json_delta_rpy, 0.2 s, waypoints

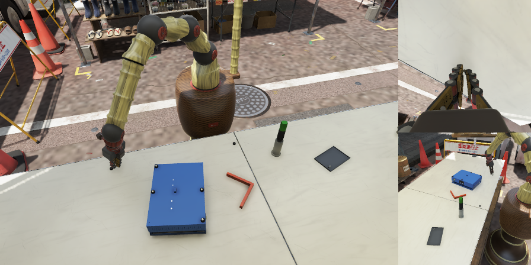R 419 -548 51, -24 -24 -94, 73 -68 -1, 6. Base. Camera 1220 -277 961, -70 13 -70, 22 98 -4

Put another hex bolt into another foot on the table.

{"arm": {"position": {"x": -3.1, "y": -12.5, "z": -12.2}, "rotation": {"roll": 0.6, "pitch": -1.3, "yaw": 0.0}}}
